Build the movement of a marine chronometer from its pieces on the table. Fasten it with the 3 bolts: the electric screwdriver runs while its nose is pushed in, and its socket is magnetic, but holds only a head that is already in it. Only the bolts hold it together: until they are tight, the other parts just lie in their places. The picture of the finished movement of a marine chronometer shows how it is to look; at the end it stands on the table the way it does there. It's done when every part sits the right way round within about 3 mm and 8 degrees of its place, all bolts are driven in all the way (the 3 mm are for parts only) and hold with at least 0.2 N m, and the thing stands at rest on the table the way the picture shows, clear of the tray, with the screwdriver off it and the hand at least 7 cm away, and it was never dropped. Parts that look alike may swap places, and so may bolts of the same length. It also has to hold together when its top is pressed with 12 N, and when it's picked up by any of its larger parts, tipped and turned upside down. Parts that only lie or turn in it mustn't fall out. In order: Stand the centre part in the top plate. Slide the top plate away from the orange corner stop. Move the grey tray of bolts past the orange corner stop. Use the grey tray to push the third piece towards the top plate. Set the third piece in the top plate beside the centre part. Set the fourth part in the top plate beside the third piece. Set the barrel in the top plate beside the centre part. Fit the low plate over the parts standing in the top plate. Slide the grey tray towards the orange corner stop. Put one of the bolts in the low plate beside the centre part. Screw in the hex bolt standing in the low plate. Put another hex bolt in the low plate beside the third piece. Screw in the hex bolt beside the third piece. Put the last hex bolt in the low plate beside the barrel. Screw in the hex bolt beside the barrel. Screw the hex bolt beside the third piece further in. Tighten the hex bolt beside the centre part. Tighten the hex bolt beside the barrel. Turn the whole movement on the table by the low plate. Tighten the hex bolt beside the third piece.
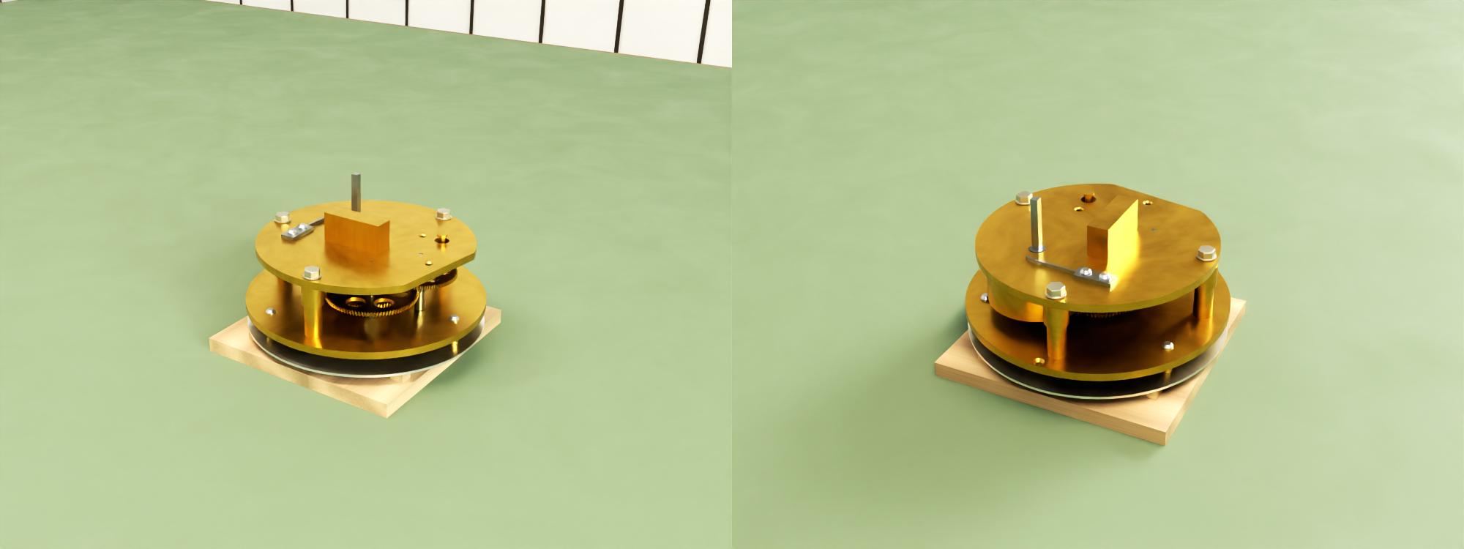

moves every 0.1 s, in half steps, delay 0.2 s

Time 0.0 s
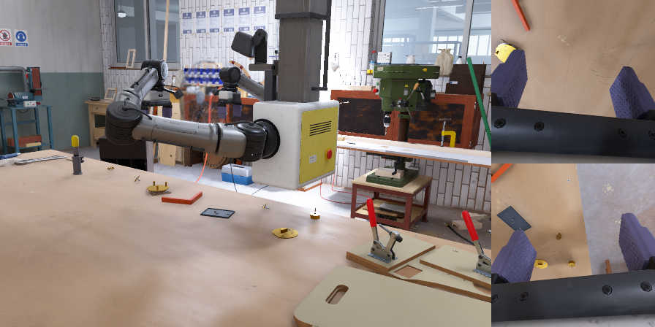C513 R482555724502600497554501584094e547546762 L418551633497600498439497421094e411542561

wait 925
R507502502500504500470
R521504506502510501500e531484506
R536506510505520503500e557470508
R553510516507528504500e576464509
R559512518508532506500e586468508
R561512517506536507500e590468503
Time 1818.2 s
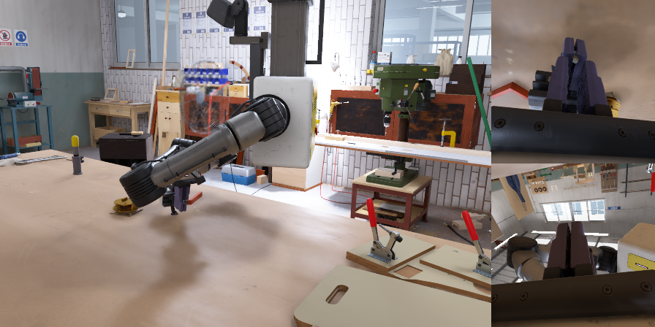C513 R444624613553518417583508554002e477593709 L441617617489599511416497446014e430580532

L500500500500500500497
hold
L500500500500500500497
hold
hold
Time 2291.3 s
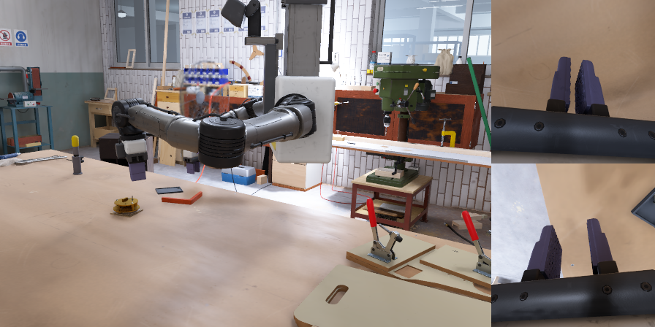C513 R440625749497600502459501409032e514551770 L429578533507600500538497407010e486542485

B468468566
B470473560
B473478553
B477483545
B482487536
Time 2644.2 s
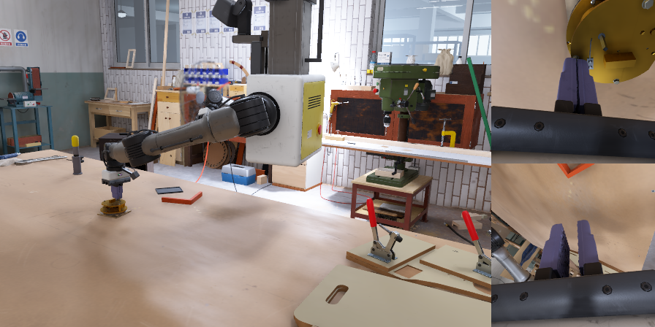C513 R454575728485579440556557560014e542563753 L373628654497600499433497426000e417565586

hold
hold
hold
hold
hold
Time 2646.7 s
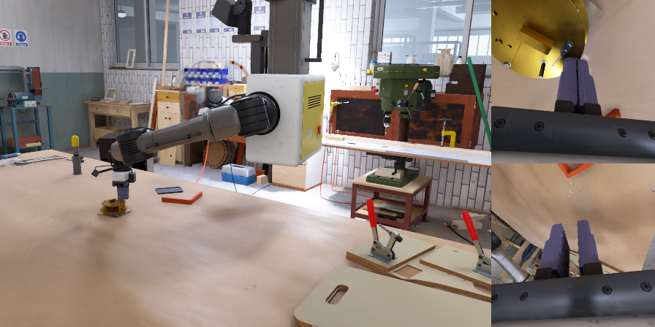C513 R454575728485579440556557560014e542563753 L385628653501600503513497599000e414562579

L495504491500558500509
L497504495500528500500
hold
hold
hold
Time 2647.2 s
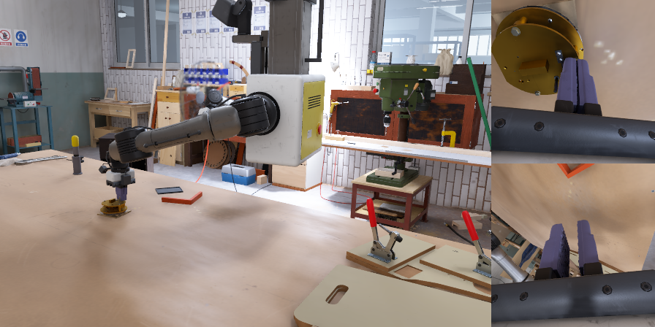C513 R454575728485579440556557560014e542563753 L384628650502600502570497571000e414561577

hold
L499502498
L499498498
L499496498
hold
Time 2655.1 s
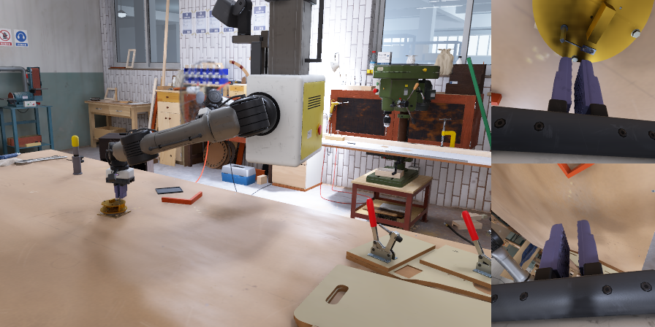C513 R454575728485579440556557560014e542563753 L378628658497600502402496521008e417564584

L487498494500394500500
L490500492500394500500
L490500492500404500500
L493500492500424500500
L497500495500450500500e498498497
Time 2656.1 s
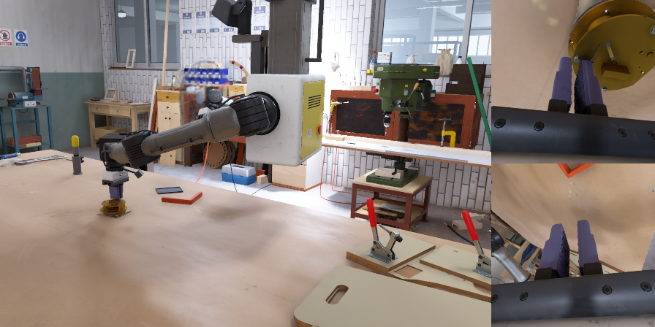C513 R454575728485579440556557560014e542562753 L373628652497600497460496408008e417566585

L500502500500502500497
hold
hold
hold
hold
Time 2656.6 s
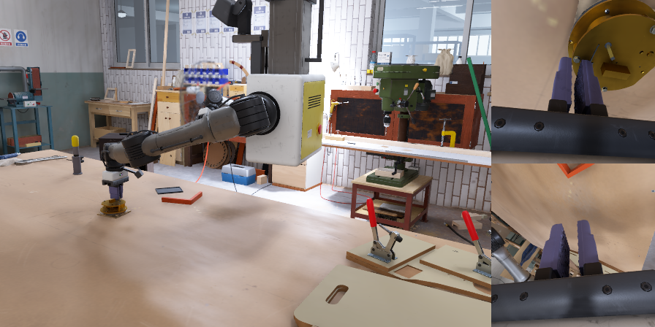C513 R454575728485579440556557560014e542562753 L373628652497600497460496409008e418566585

L501504502500500500497
L504504502500510500500
L505504504500530500500
L506504506500556500500
L509502507500584500500
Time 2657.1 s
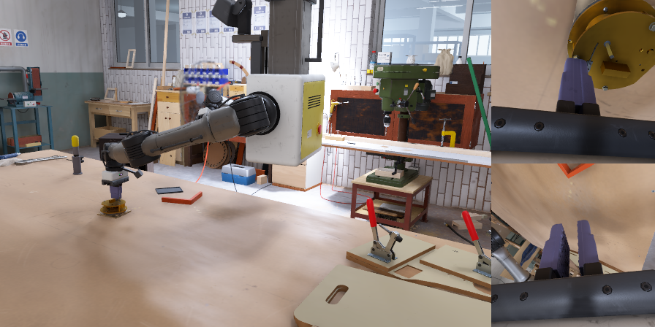C513 R454575728485579440556557560014e542562753 L373628653497600497455496411000e418566585

L511502507502600499500
L513502506502606499500e496494498
L514504503500608500500
L514504501500608500500
L515504498500606500500
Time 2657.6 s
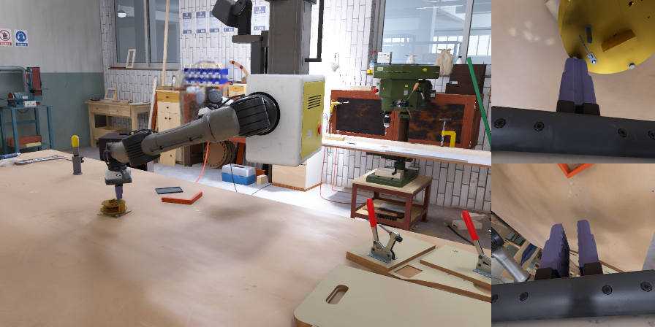C513 R454575728485579440556557560014e542563753 L375628656497600501407497463000e417565586

L513504494500606500500e496494489
L512504493500606500500
L511504491500606500500
L510504489500606500500
L508504486500606500500e492492484
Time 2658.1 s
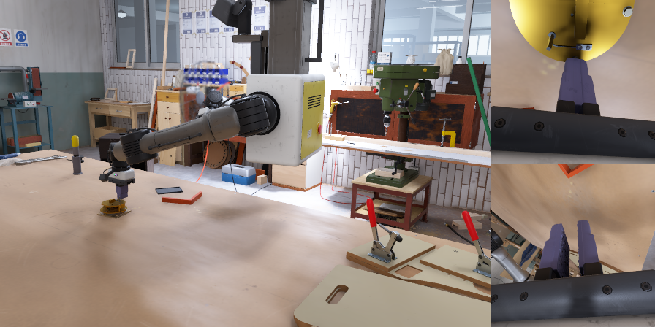C513 R454575728485579440556557560014e542562753 L381628658498600503423497564000e416564584

L505502485500606500500
L505502485500606500500
L501502486502606499500
L498502485499608498500
L496504486499596498500e496490493
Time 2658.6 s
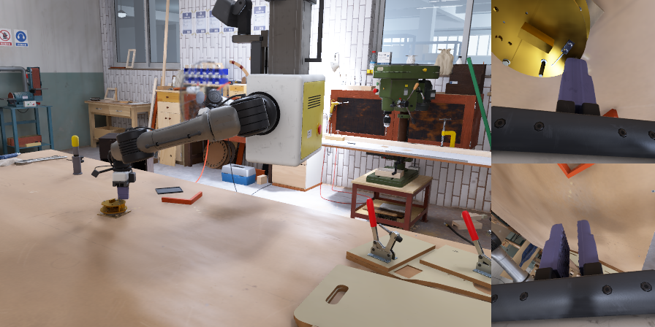C513 R454575728485579440556557560014e542563753 L385628654501600503500497600000e415562579

L497504490500576500500
L497504495500550500514
L498504497500524500510
hold
L502504499
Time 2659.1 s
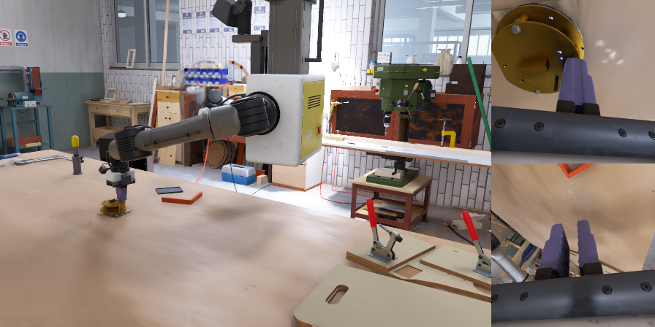C513 R454575728485579440556557560014e542562753 L384628649503600501571497571000e414561577

hold
hold
L501502497
L499498498
L499496498
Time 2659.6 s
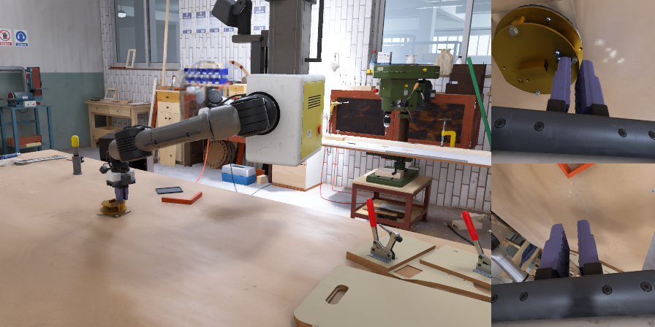C513 R454575728485579440556557560014e542562753 L385629649503600501572497570010e414561577

hold
hold
hold
hold
hold
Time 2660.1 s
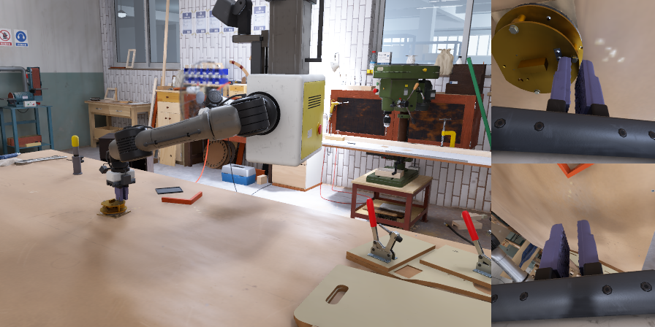C513 R454575728485579440556557560014e542562753 L385628649503600501571497570010e414560577

hold
hold
hold
hold
hold
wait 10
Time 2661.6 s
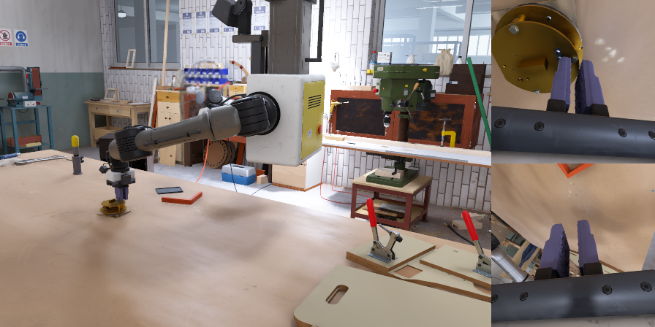C513 R454575728485579440556557560014e542562753 L385628649503600501571497570010e414560577

hold
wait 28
L500498500500498500500
L500498500500480500500
L501498502500456500500
L504500507500428500500
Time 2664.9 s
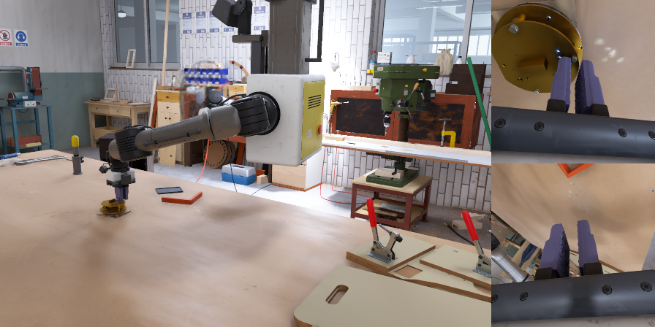C513 R454575728485579440556557560014e542562753 L385628649503600501571497571010e414560577

L507500512500404500500
L504500514500392500500e504502514
L500500516500390500500
L496500516500390500500
L497502514499390498500
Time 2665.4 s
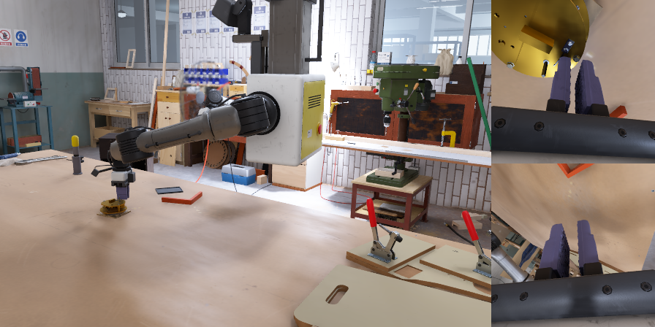C513 R454575728485579440556557560014e542562753 L384628654501600503499497600010e414562578

L493500511500390500500e505502516
L492500510500390500500
L488500507500388500500
L487500506500390500500
L486500504500390500500e503502510
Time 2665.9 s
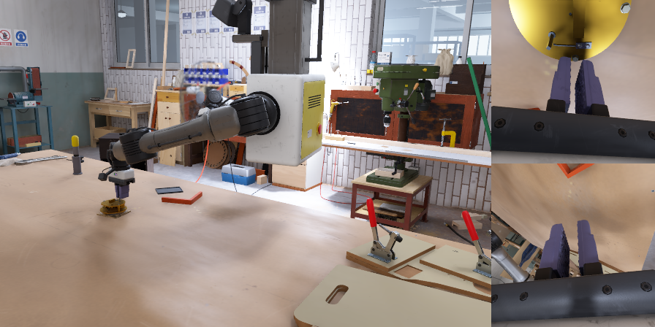C513 R454575728485579440556557560014e542562753 L380628658498600503414497552010e416563583

L484500500500392500500
L487500498500410500500
L492500498500434500500
L496502498500462500500
L499504498
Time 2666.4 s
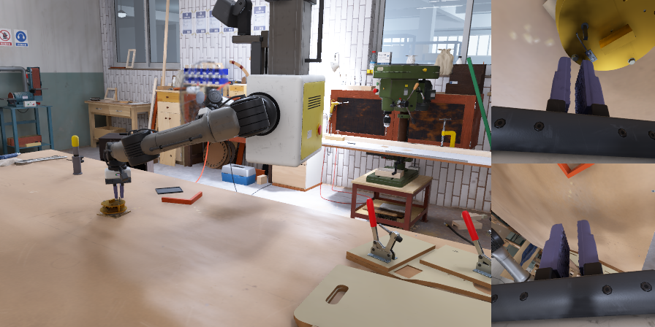C513 R454575728485579440556557560014e542563753 L375628656496600501405497469010e417565585

hold
L500504500
hold
L501502502500500500497
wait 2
L500502500500502500507
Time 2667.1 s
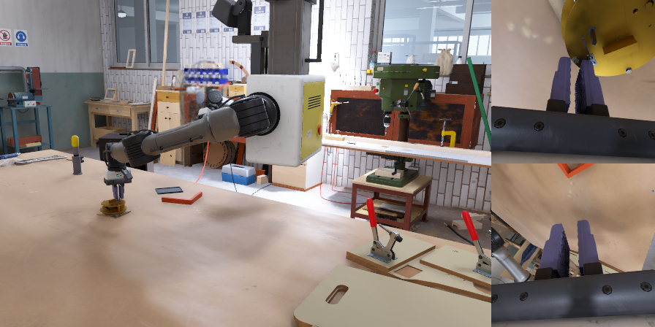C513 R454575728485579440556557560014e542563753 L374628656496600500411497454010e417565586

L500502500500500500497
hold
L500500500500500500497
hold
hold
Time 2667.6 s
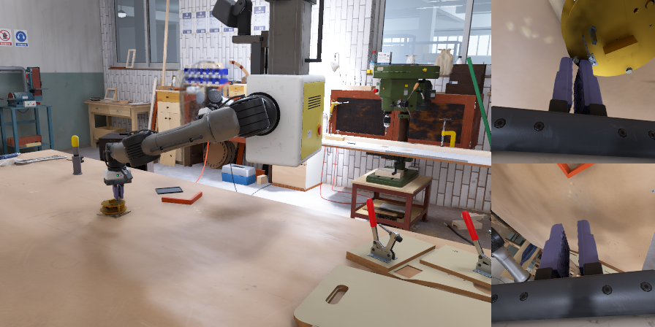C513 R454575728485579440556557560014e542563753 L374629656496600500411497454007e417565586

hold
L500500500500500500507
hold
hold
hold
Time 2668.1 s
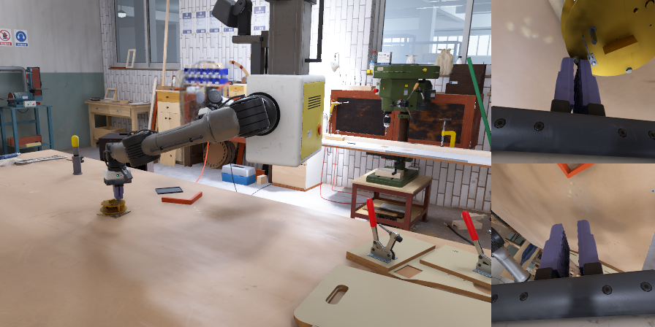C513 R454575728485579440556557560014e542563753 L374629656496600500411497454005e417565586

hold
hold
hold
hold
L500500500500502500500
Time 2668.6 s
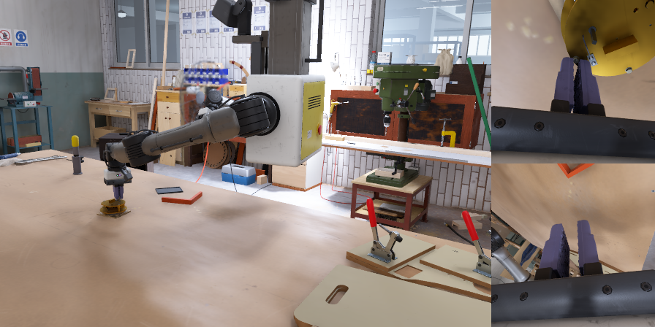C513 R454575728485579440556557560014e542563753 L374629656496600500411497454005e418565586

L503500501500518500500
L507500500500542500500
L510500501500570500500
L513500502500594500500
L513500499500608500500
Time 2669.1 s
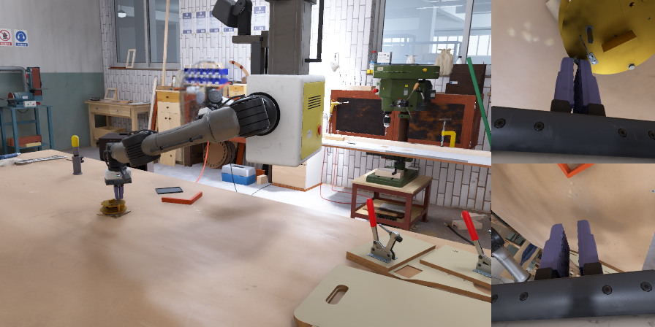C513 R454575728485579440556557560014e542563753 L375629656496600500408496462005e417565586

L514500496499610498507e494490490
L512502493499610498500
L511502491500610500500
L510502489500610500500
L507500489500610500500e492492484
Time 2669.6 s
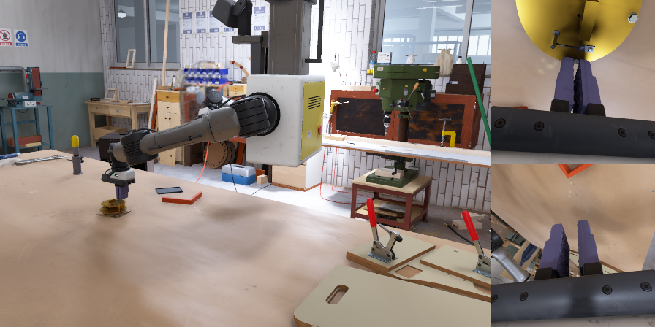C513 R454575728485579440556557560014e542563753 L380629657498600502418497557005e416564583

L503500486500610500500
L501500486500610500500
L496500486500610500500
L492498486500608500500e494488490
L489498490500594500500
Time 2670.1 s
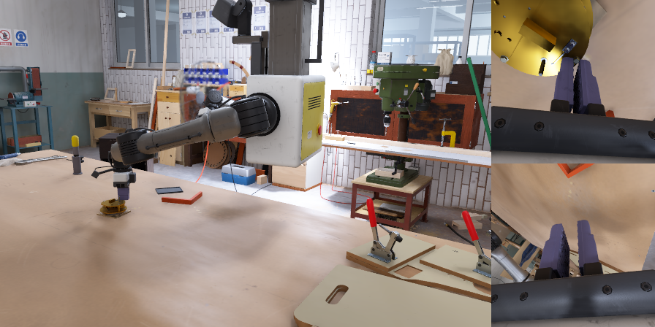C513 R454575728485579440556557560014e542563753 L385629653501600503505497600005e414563579

L491498493501570502507
L495500496501540502500
L497500499500516500500
hold
hold
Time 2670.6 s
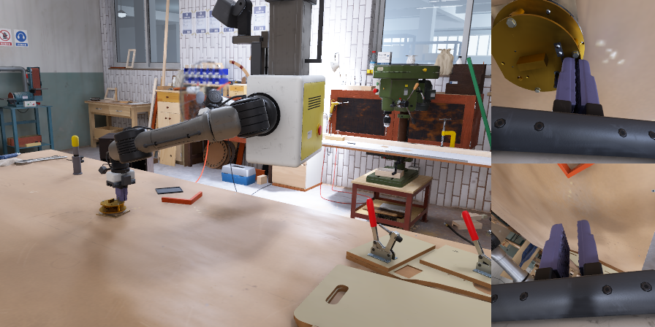C513 R454575728485579440556557560014e542563753 L385629649503600501570497571003e413561576

L497498499
L497494499
hold
hold
hold
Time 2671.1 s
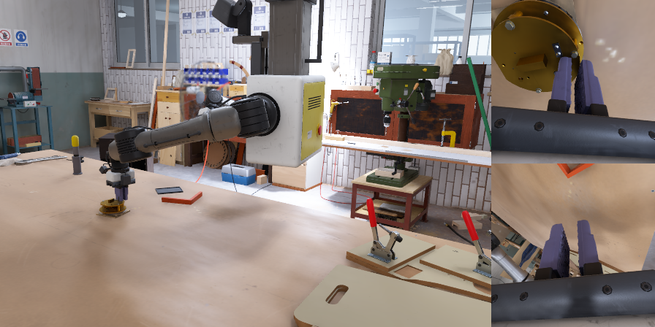C513 R454575728485579440556557560014e542563753 L385628649503600501572497570009e413561577

hold
hold
hold
hold
hold
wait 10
